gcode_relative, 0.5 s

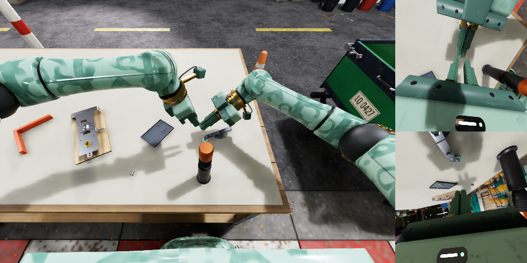R 504 -25 93, -27 75 -60, -95 -30 4, 2. L 494 5 134, 8 -39 -92, -95 -30 5, 14. Base. Camera 171 -1 525, 58 -1 -81, -1 -100 0

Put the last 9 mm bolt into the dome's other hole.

T1 G91 G1 X0.0 Y0.0 Z0.0 A0.0 B0.0 C0.0 S0.2
T2 G91 G1 X5.3 Y-7.8 Z-20.1 A-0.5 B-0.5 C0.0 S13.7
